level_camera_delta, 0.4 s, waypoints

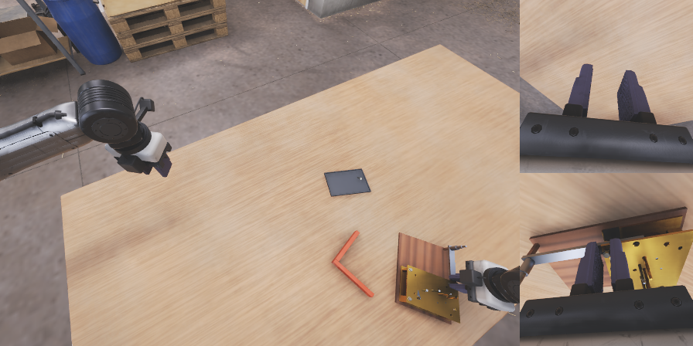R 543 627 -8, 0 100 0, -37 0 -93, 13. L -240 412 235, -1 100 0, 99 1 -16, 32. Base. Head 2 62. Camera 686, 0 88 47, 100 0 0

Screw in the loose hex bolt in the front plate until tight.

R500500500500398500500 L500500500 B500500500 E499500
